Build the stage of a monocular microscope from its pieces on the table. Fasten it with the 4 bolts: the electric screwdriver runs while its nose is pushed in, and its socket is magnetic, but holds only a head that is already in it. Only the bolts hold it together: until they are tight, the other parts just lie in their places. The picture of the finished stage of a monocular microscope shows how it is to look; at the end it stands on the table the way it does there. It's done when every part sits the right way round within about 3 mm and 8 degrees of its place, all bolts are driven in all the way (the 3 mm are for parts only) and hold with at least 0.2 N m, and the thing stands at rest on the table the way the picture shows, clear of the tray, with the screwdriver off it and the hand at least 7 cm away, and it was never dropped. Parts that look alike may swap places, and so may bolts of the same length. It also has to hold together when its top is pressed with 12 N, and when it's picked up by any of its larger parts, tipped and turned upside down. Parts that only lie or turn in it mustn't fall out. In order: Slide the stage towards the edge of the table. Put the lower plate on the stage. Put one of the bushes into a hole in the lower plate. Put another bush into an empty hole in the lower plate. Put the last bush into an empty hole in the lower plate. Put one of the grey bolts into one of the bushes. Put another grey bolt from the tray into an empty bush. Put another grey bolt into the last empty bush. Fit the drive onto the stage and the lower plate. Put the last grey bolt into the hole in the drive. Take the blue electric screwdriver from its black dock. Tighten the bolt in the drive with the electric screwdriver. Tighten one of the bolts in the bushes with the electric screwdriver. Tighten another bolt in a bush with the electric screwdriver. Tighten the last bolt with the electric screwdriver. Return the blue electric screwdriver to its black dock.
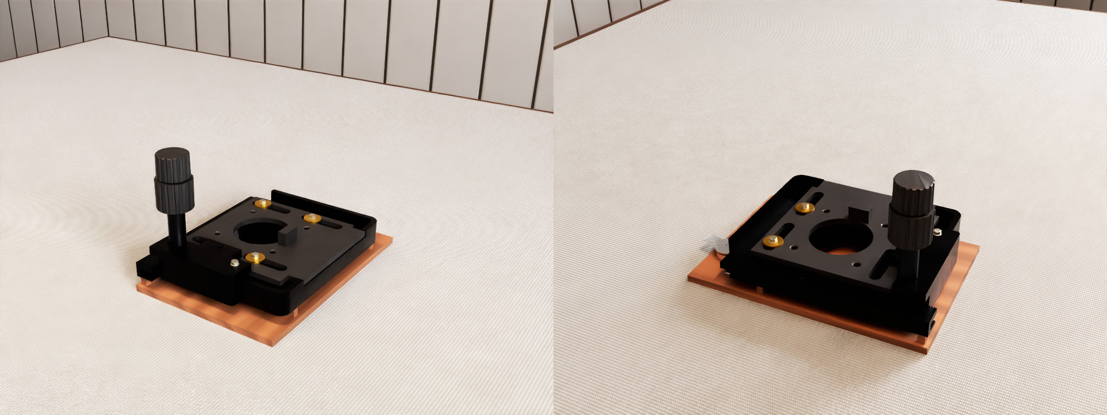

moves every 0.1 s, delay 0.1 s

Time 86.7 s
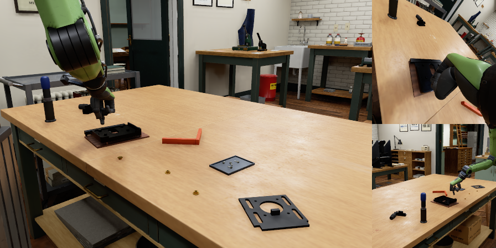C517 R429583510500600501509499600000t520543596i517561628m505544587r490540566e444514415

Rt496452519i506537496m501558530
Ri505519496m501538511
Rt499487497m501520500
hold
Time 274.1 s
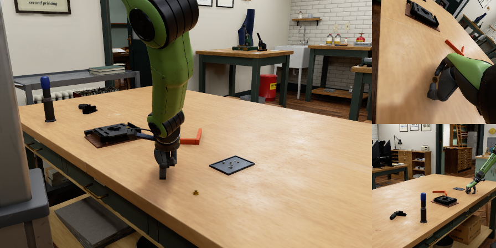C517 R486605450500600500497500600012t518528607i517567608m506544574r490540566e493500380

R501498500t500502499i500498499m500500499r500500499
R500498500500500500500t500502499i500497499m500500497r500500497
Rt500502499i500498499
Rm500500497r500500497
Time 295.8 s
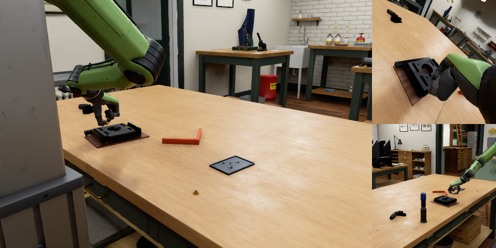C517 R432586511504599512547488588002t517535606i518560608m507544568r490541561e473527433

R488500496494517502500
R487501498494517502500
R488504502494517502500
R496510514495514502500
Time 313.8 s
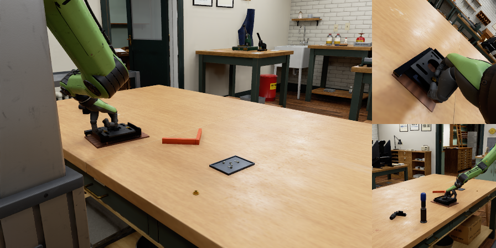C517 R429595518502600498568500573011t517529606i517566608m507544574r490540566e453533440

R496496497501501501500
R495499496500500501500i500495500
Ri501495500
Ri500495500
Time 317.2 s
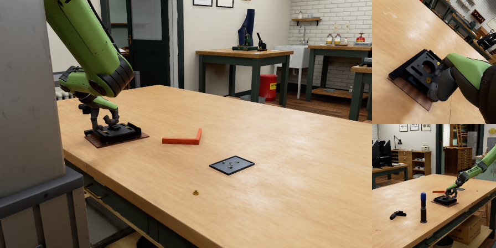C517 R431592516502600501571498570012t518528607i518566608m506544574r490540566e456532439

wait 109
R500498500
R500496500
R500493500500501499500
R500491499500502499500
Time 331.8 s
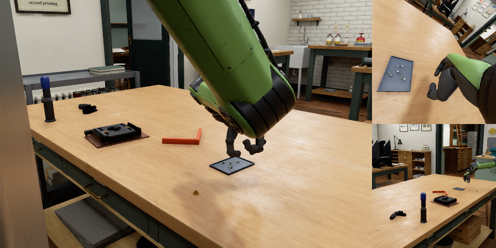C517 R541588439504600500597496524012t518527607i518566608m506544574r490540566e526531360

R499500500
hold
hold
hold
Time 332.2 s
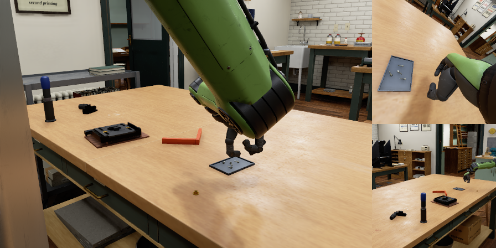C517 R541588439504600500597496524012t518527607i518566608m506544574r490540566e526532360

hold
R501500500
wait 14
R499500499
R496504498502497501500
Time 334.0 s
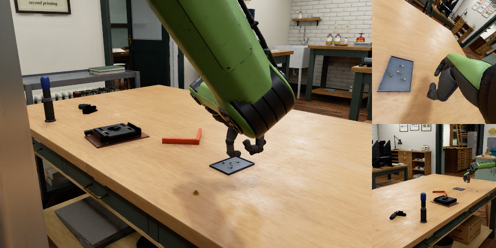C517 R541588439504600500597496524012t518527607i518566608m506544574r490540566e526531360

R492509496504494501500
R489514491506489502500
R486516488507486503500
R485514487507484503500
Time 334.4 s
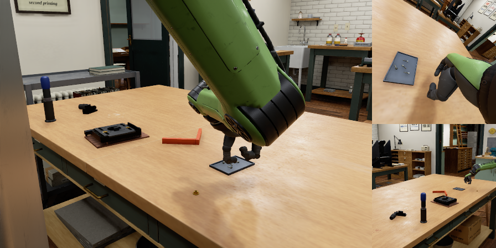C517 R537593436501600508593496537012t518527607i518566608m506544574r490540566e529533351

R485510487507484503500
R485507487507484504500
R483504486507484504500
R478502485507484505500
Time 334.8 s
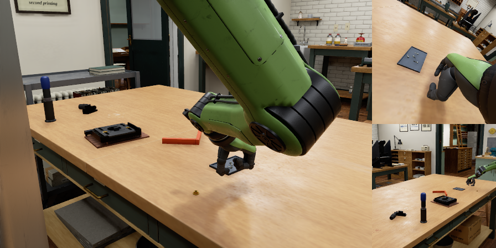C517 R530596431493598517582496557012t518527607i518566608m506544574r490540566e535530340

R474502484506484506500
R471504483505484507500
R470506483505485508500
R472509485504487508500
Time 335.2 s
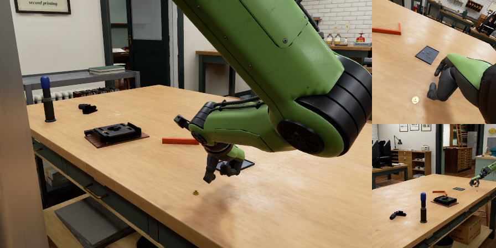C517 R518597425479595522567498575012t518527607i518566608m506544574r490540566e539527331

R476510487503490506500
R483509491502493504500
R490507495501496503500
R495504497
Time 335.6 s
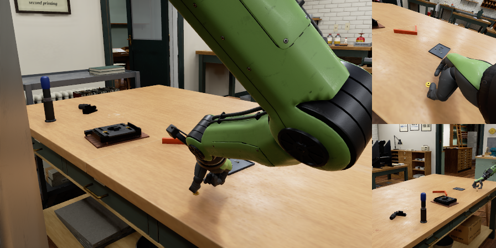C517 R510601421470593522558499582012t518527607i518566608m506544574r490540566e537529326

hold
hold
hold
hold
hold
hold
R500500500
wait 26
R500501500
R499502501
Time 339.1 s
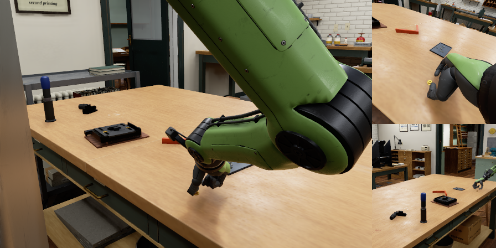C517 R510601421470593522558500582012t518527607i518566608m506544574r490540566e537529326

R498504501500499500500
R498504501
R498504501
R498504502
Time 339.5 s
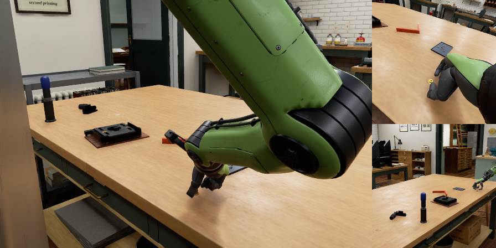C517 R509603421470593522557500582012t518527607i518566608m506544574r490540566e535531326

R498505502
R497505501500499500500
R497504501
hold
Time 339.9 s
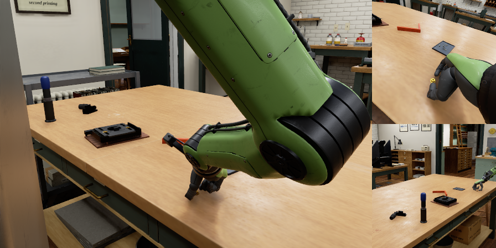C517 R508605422469593521557500582012t518527607i518566608m506544574r490540566e533533326

R500501500
R500501500
R500501500
R500501500
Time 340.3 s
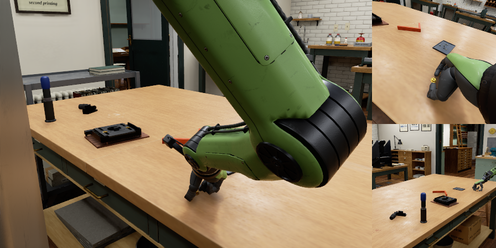C517 R508605422469593521556500583012t518527606i518566608m506544574r490540566e532533326

R500502500
hold
R500500500 B500500500
Rt499500500i499501500
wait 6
Rt500499500
hold
hold
hold
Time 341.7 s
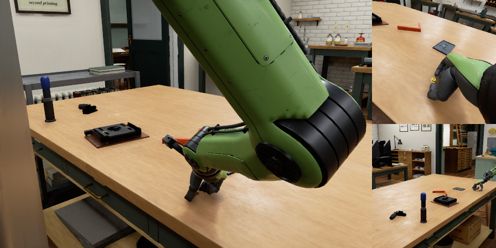C517 R508605422469593521556500583013t517527606i517567608m506544574r490540566e532533326

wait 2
Ri500499500
R500499500501499500500t500503499i500497499m500500499r500500499
R500498500t501504499i501496499m501500497r500500497
hold
Rt500503500i500497499m500500497r500500497
R499500500t500502500i500498499m500500497r500500497
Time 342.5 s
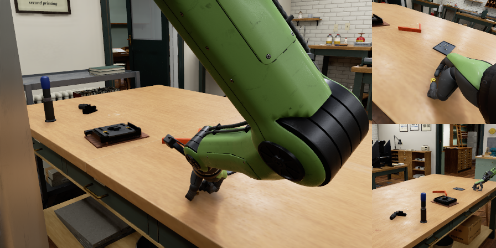C517 R508605422469593522556499583008t518531605i518563607m507544571r490541563e533532326

Rt500502500m500500497r500500497
Rt500502500i500498500m500500497r500500497
Ri500498500m500500497r500500497
Rt500502499i500498500m500500497r500501498
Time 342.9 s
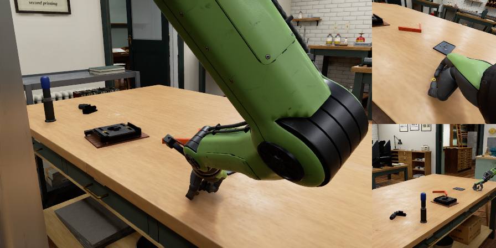C517 R508605422469593522556499583004t518533605i518561606m506544568r490541560e533533326

Ri500498500m500501498
Rt500502500i500498500r500501499
Rt500502500i500498500r500501499
Rt500502500i500498500
hold
Rt500502500i500498500
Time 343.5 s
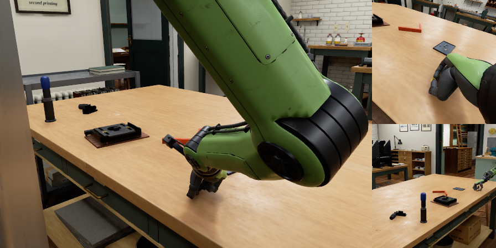C517 R508605422469593522556499583000t518537605i519557606m506544565r490542557e533533326

hold
Rt500502500i500498500
Rm500500499
Rt500502499i500497499
Rt500503499
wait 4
R500499500500501500500
R500498500
R499497500
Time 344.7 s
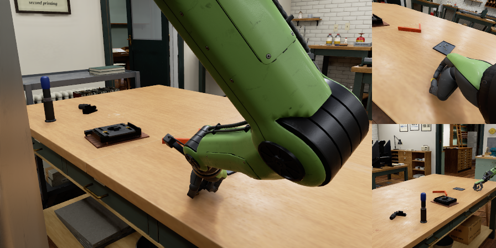C517 R508604422469593522556499583000t518537606i519557607m506544564r490542557e533532326

R500496500
R500494500500501500500
R500494500
hold
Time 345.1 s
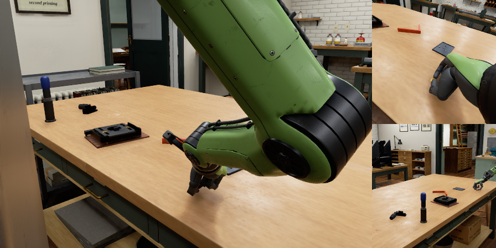C517 R508602422469593522557499582000t518537606i519557607m506544564r490542557e534531326

hold
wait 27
R499499499500498499500
R498498497499496497500
R497497495499493493500
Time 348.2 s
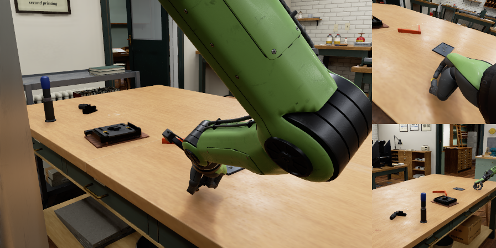C517 R508602421470593521555499584000t518537606i519557607m506544564r490542557e534531326

R497497494498489490500
R497497494498487489500
R498497495498487488500
R498496495498487488500
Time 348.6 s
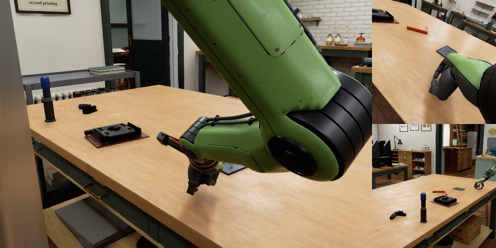C517 R507601419481597515541494591000t518537606i519557607m506544564r490542557e535531325

R498497496498486488500
R499498497499486489500
R500498498499487489500
R500498498499487489500
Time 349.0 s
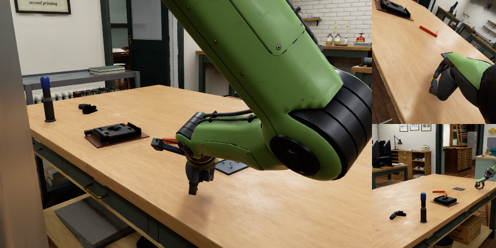C517 R507599418497599510518491598000t518537606i519557607m506544564r490542557e535530325

R500498498499486489500
R500499499499486489500
R501499500500486489500
R501499500500486489500
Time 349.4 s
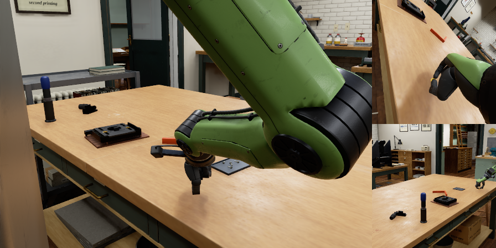C517 R508599417510599510499490600000t518537606i519557607m506544564r490542557e535530325

R501500500500486489500
R501500501501486490500
R501500502502485490500t501504498
R501500502502485490500
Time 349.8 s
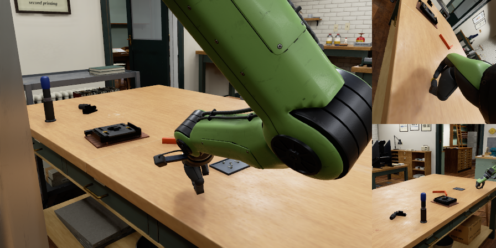C517 R509599418523596514477491597000t518537606i519557607m506544564r490542557e536530325

R501501502502486490500
R501501503502486490500
R500501503503485490500
R500500504504485491500
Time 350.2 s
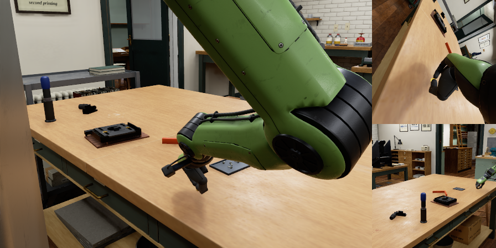C517 R510599420533591524455493589000t518537606i518557607m506544564r490542557e536530325

R500501503504486491500
R500501504504486491500
R499502504505485491500
R499502504506485491500
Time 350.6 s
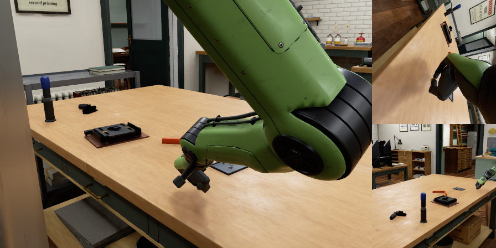C517 R510599422539583539434495575000t518537606i518557607m506544564r490542557e535530324

R499503503506486492500
R498503503507486492500
R498502503508486492500
R498502503508486492500
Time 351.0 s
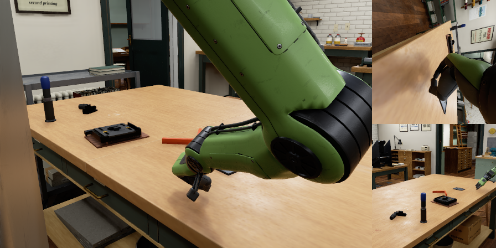C517 R509600424539575553421497561000t518537606i518557607m506544564r490542557e535531323

R498503502509487493500
R498503501510487493500
R498503500510488493500
R498503499510489494500
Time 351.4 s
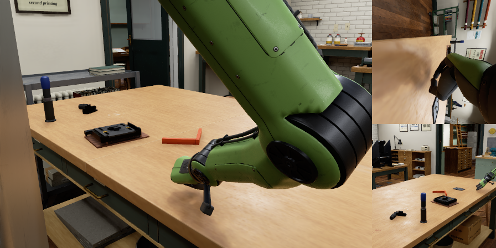C517 R508600425534562570410499544000t518537606i518557607m506544564r490542557e533532322

R498502499509491496500
R499502499506494497500
R500501499504497498500
R500501499502498499500
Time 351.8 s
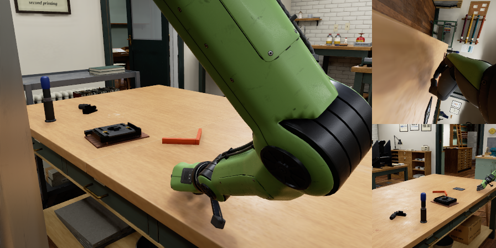C517 R507601425529552580406500534000t518537606i518557607m506544564r490542557e532532321

hold
hold
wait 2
Rt500503499
hold
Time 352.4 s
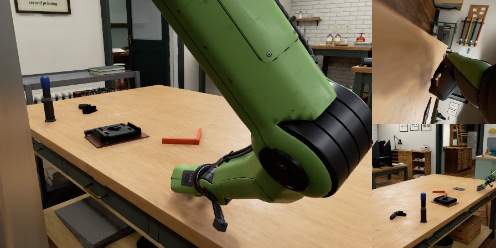C517 R507601425529551581406500533000t518537606i518557607m506544564r490542557e532533321

Rt500503498
Ri501496499
hold
hold
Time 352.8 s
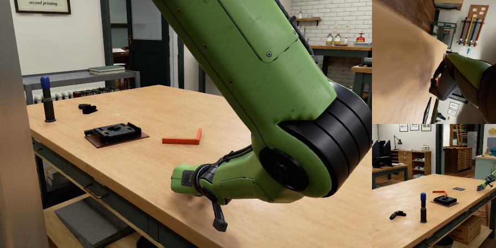C517 R507601425529551581406500533000t518537606i519557608m506544564r490542557e532533321

hold
hold
hold
R499502501501500500500
R499503501
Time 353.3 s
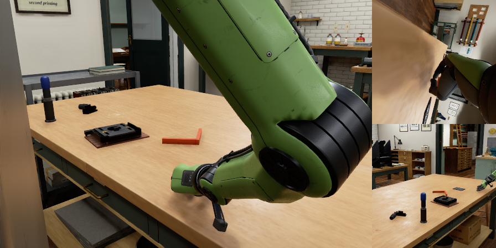C517 R507601425529550582406500533000t518537606i519557608m506544564r490542557e532533321

hold
R500501499
R499501499
R499501498i500496498
